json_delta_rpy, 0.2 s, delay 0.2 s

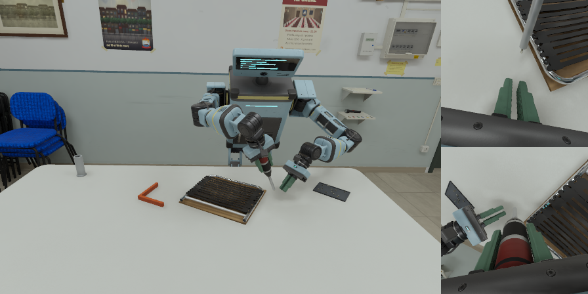R 602 -48 201, -23 39 -89, 32 -84 -45, 37. L 532 60 55, 33 -59 -73, -86 -52 3, 9. Base. Camera 1504 -263 654, -92 3 -38, 3 100 2

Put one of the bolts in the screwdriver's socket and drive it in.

{"right": {"position": {"x": 19.5, "y": -20.0, "z": -2.2}, "rotation": {"roll": -5.2, "pitch": -6.1, "yaw": 11.6}, "grip": 0.00}, "left": {"position": {"x": -16.9, "y": 39.6, "z": 0.2}, "rotation": {"roll": 6.1, "pitch": 5.2, "yaw": 4.1}, "grip": 0.09}}
